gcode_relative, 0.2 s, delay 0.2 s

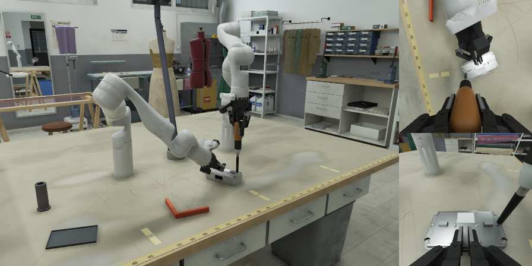R 400 -19 72, -25 78 -57, 95 30 0, 8. L 454 38 248, 1 0 -100, -99 14 -1, 36. Camera 1424 -866 599, -78 56 -27, 58 81 0

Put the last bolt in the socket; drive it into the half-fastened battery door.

T1 G91 G1 X0.0 Y0.1 Z0.0 A0.0 B0.0 C0.0 S9.0
T2 G91 G1 X-0.1 Y-0.8 Z-3.2 A0.0 B0.0 C0.0 S19.7
